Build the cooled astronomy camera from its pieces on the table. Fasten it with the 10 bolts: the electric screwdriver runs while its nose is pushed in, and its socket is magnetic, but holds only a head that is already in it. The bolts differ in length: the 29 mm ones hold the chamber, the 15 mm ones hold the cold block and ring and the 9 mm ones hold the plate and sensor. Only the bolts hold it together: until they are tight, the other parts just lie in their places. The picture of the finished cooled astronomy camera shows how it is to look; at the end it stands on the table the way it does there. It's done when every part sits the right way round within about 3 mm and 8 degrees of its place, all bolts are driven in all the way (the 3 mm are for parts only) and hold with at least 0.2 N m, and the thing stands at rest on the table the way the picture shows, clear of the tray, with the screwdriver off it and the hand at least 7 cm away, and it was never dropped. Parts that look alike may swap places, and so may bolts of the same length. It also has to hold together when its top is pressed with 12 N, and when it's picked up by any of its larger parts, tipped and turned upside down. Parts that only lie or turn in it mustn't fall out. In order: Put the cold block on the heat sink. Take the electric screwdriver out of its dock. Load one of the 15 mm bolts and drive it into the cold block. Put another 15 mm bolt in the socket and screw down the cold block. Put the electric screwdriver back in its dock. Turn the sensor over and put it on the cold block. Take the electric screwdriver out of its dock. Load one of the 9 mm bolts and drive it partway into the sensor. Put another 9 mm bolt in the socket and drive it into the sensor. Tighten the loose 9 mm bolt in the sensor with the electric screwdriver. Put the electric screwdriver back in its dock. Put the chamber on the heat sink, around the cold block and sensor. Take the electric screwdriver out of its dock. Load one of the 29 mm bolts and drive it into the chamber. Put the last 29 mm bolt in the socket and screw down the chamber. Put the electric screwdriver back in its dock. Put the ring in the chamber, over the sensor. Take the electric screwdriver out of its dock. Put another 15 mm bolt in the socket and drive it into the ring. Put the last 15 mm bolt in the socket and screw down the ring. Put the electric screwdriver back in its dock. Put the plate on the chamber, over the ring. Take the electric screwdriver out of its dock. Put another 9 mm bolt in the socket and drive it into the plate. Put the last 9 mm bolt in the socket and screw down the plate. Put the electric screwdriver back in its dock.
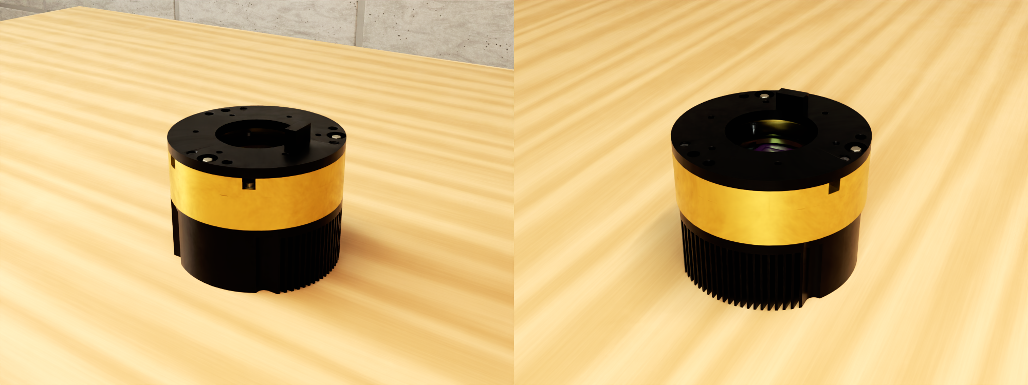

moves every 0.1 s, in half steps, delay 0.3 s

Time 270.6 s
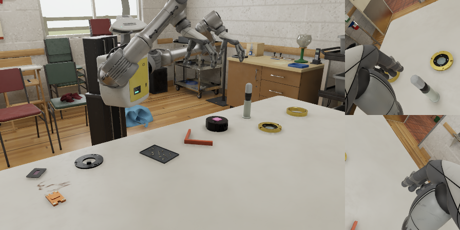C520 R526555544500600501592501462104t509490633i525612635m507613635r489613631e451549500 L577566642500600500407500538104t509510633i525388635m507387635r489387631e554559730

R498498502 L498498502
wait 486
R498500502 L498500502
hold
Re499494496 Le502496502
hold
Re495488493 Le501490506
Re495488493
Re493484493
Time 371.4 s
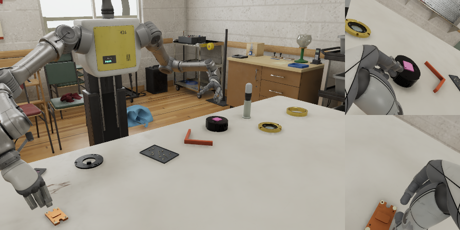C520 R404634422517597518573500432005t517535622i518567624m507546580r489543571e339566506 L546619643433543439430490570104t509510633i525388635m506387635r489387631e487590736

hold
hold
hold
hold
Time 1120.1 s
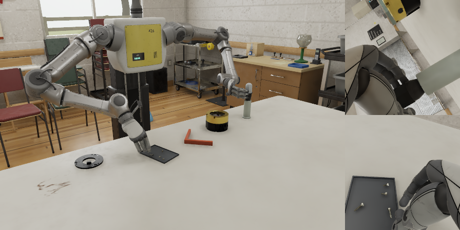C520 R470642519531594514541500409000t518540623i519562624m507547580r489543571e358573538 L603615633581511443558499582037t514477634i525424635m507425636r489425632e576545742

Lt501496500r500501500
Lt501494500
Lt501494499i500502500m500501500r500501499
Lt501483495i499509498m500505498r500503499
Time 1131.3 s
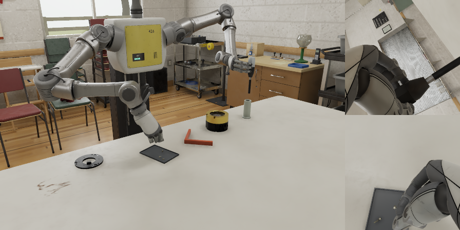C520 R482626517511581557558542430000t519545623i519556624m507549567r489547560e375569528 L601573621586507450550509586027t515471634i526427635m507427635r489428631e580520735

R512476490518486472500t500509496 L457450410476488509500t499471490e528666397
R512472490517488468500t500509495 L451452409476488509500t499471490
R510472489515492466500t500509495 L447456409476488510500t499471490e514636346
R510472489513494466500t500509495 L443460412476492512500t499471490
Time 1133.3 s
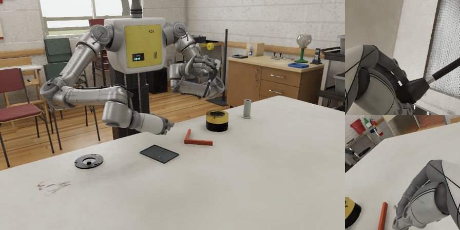C520 R491609511535545582589511456000t519546623i520556624m507549567r489547560e379580532 L536568548585518450521575563027t515471634i526427635m506428635r489429631e553610648

Rt499508496 L441556491494516501500t499470490m500507498
Rt499508496 L456546495496512499500t499470490
Rt499509496 L470532497498508500500t499470490
Rt499509496 L484516500500506500500t499470490
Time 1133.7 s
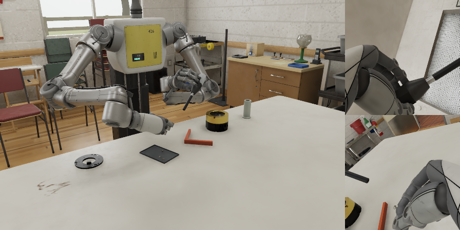C520 R491609511535545582589511456000t519546623i520556624m507549567r489547560e379580532 L522580544578516440527578557027t515471634i526427635m506428635r489429631e548613649

Rt499509496 Lt499470490
Rt499508496 L501498504t499470490
Rt499508495 Lt499470490
Rt499508496 Lt499470489
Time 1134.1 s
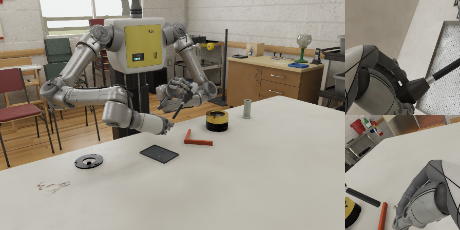C520 R491609511535545582589511456000t519546623i520556624m507549567r489547560e379580532 L514588542574515435531579553027t515471634i526427635m507428635r489429631e546614649

Rt499509496 Lt499470489
Rt499509496 Lt499470489
Rt499509496 Lt499470490
Rt499509496 Lt499470490
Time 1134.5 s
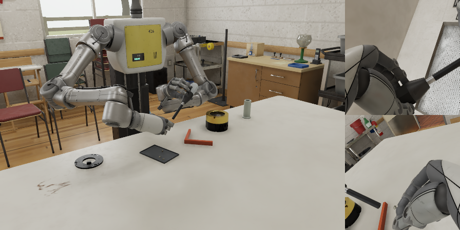C520 R491609511535545582589511456000t519546623i520556624m507549567r489547560e379580532 L514588542574515434531579553027t515471634i526427635m507428635r489429631e546614650

Rt499509496 Lt499470490
Rt499509496 Lt499470489
Rt499509496 Lt499470489
Rt499509496 Lt499470489
Rt499509496 Lt499470489
Rt499509496 Lt499470490
Rt499509495 Lt499470490
Rt499509495 Lt499470490
Rt499508496 Lt499470489
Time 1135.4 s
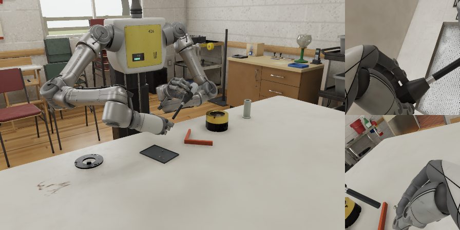C520 R491609511535545582589511456000t519546623i520556624m507549567r489547560e379580532 L514588542574515434531579553027t515471634i526427635m507428635r489429631e546614650

Rt499508496 Lt499470489
Rt499508496 Lt499470489
Rt499509496 Lt499470489
Rt499509496 Lt499470489
Rt499508496 Lt499470489
Rt499509496 L498496502t499470489e504494490
Rt499509496 L494490499499500494500t499470489
Rt499509496 L487484494500502486500t499470489
Rt499509496 L478478488504504476500t499470489
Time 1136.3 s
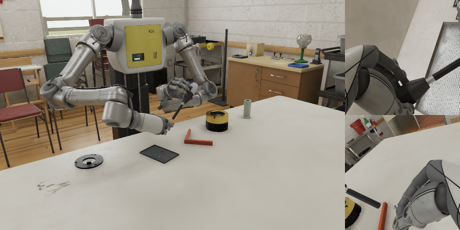C520 R491609511535545582589511456000t519546623i520556624m507549567r489547560e379580532 L514588542574515434531579553027t515471634i526427635m507428635r489429631e546614649

Rt499509495 L472474484505504470500t499470489
Rt499509495 L467472481503506466500t499470489
Rt499508496 L467472481503506468500t499470489
Rt499509496 L472478482504506472500t499470489
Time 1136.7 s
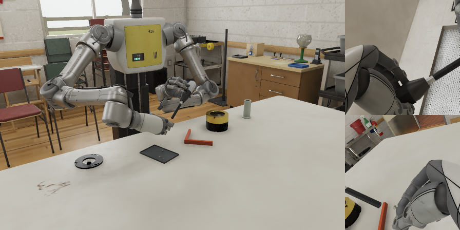C520 R491609511535545582589511456000t519546623i520556624m507549567r489547560e379580532 L511585541574508434540574554027t515471634i526427635m507428635r489429631e547612646

Rt499509496 L478488484503504480500t499470489
Rt499509496 L485498490502502488500t499470489
Rt499509496 L491504493t499470489
Rt499509496 L494502497t499470489
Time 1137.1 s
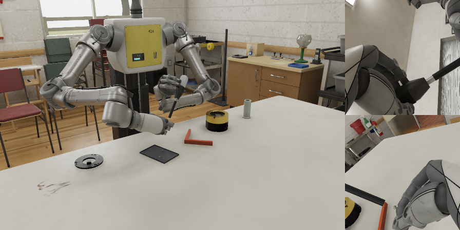C520 R491609511535545582589511456000t519546623i520556624m507549567r489547560e379580532 L504579535572492431559560554027t515471634i526427635m507428635r489428631e549608638

Rt499509496 L496500499500502500500t499470489
Rt499509495 Lt499470489
Rt499509495 Lt499470489
Rt499508496 Lt499470489
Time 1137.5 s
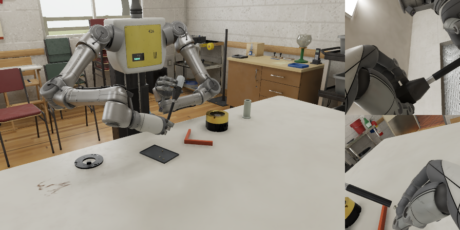C520 R491609511535545582589511456000t519546623i520556624m507549567r489547560e379580532 L502580533571490430561558554027t515471634i526427635m507428635r489428631e548607637

Rt499509496 Lt499470489
Rt499509496 Lt499470489
Rt499509496 Lt499470489
Rt499509496 Lt499470489
Rt499509496 Lt499470489
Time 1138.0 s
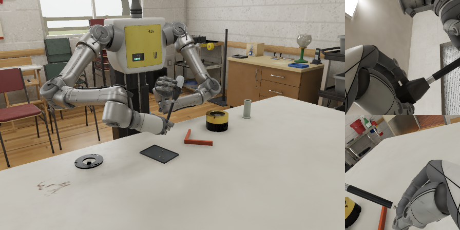C520 R491609511535545582589511456000t519546623i520556624m507549567r489547560e379580532 L502580533571490430562558554027t515471634i526427635m507428635r489428631e548607637

Rt499509495 Lt499470489
Rt498509495 Lt499470489
Rt498509496 Lt499470489
Rt498509496 Lt499470489
Rt498509496 L501498504t499470489e505494495
Rt498509496 L503502505t499470489
Rt498509496 L504504503t499470489
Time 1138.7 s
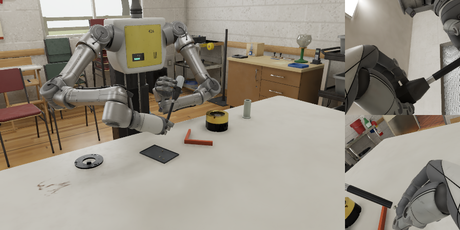C520 R491609511535545582589511456000t519546623i520556624m507549567r489547560e379580532 L502580533571490430562558554027t515471634i526427635m507428635r489428631e548607637

Rt498509495 L502502502t499470489
Rt498509495 Lt499470489
Rt498509496 L498498502t499470489
Rt498509496 Lt499470489
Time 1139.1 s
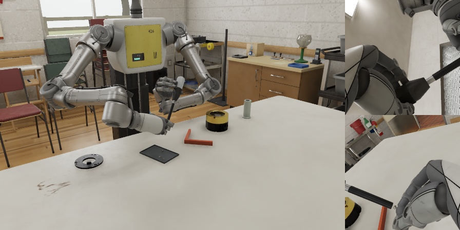C520 R491609511535545582589511456000t519546623i520556624m507549567r489547560e379580532 L502581533571490430562558554027t515471634i526427635m507428635r489428631e549607637

Rt498509496 L500498502t499470489
Rt498509496 Lt499470489
Rt498509495 L500498502t499470489
Rt498509495 Lt499470489
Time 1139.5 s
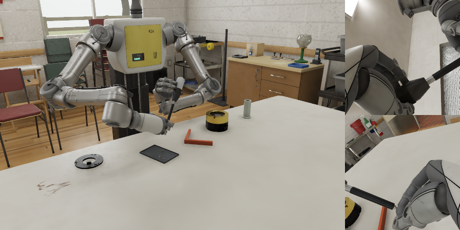C520 R491609511535545582589511456000t519546623i520556624m507549567r489547560e379580532 L502581533571490430562558554027t515471634i526427635m507428635r489429631e549607637

Rt498509496 L500498502t499470489
Rt498509496 Lt499470489
Rt498509496 Lt499470489
Rt498509496 Lt499470489
Rt498509495 Lt499470489
Rt498509495 Lt499470489
Rt498509496 Lt499470489
Rt498509496 Lt499470489
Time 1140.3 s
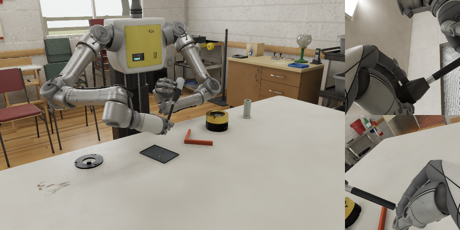C520 R491609511535545582589511456000t519546623i520556624m507549567r489547560e379580532 L502581533571490430562558554027t515471634i526427635m507428635r489429631e548607637

Rt498509496 Lt499470489
Rt498509495 Lt499470489
Rt498509495 Lt499470489
Rt498509495 Lt499470489
Rt498509496 Lt499470489
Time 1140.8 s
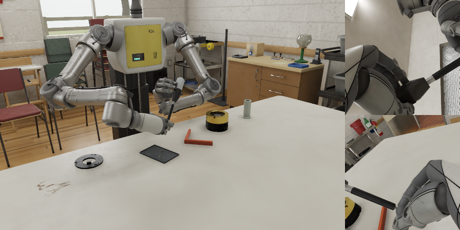C520 R491609511535545582589511456000t519546623i520556624m507549567r489547560e379580532 L502581533571490430562558554027t515471634i526427635m507428635r489429631e548607637

Rt498509496 Lt499470489
Rt498509496 Lt499470489
Rt498509495 L500498502t499470489
Rt498509495 Lt499470489
Rt498509495 Lt499470489
